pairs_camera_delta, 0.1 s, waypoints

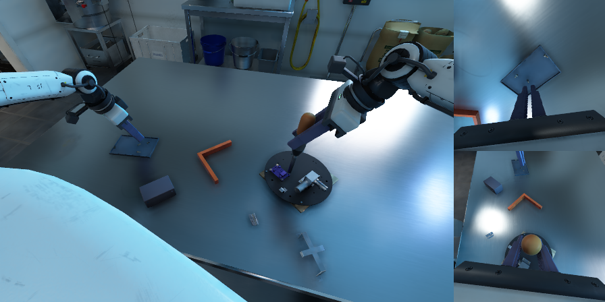R 181 -33 553, -44 41 80, 46 -66 59, 34. L -315 -52 750, 21 47 86, -75 -48 45, 9. Base. Head 33 48. Camera 1318, 0 -68 -74

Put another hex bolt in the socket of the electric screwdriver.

R: position x=+1 y=+5 z=+5 rotation rx=-0.1 ry=-0.3 rz=+0.2 grip=-34 | L: position x=+0 y=-1 z=-1 rotation rx=+0.0 ry=+0.2 rz=+0.4 grip=+1 | base forward=+0 left=+0 turn_left=+0.0 | head pan=-0.1 tilt=+0.0
